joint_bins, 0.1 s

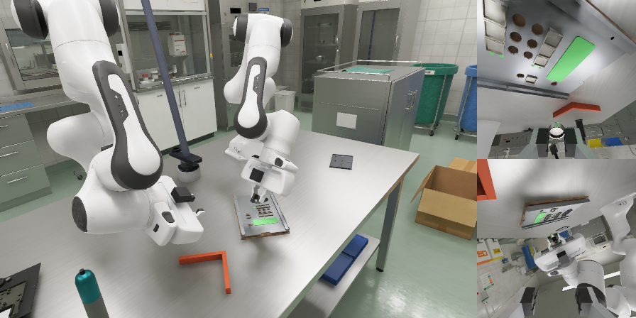R joints 1 4 -16 152 69 75 48, 426 -288 174, 3 92 -39, -91 19 37, 41. L joints 24 26 24 127 70 17 -124, 455 -62 101, -3 -56 -83, 98 -17 8, 16. Camera 964 -656 585, -64 65 -41, 73 69 -5

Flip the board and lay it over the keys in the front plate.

123 124 122 130 115 125 125 131 151 131 106 124 89 132 156 1
